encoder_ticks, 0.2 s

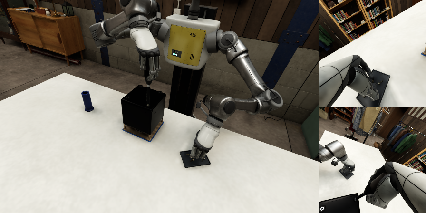R joints 84 34 -43 100 75 -86 29, 655 36 334, -1 0 -100, 64 76 -1, 27, tips 15 27 134, 26 70 136, 7 70 135, -12 47 60. L joints 34 52 -37 114 38 -72 56, 659 263 33, 0 -14 -99, -100 2 0, 5, tips 17 -36 122, 19 -66 124, 7 -47 80, -11 -43 72. Torso joints 611. Base. Camera 1117 276 599, -73 -30 -62, -43 90 7
3000,2433,1554,3181,2901,1069,2374,27,15,27,134,26,70,136,7,70,135,-12,47,60,2430,2645,1624,3346,2482,1225,2681,5,17,-36,122,19,-66,124,7,-47,80,-11,-43,72,611,0,0,2048

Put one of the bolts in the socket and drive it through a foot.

2998,2432,1553,3185,2899,1070,2376,12,15,56,124,24,55,131,6,57,130,-12,47,60,2429,2645,1625,3346,2482,1226,2681,4,17,-36,123,18,-65,124,7,-47,80,-11,-43,71,611,0,0,2048
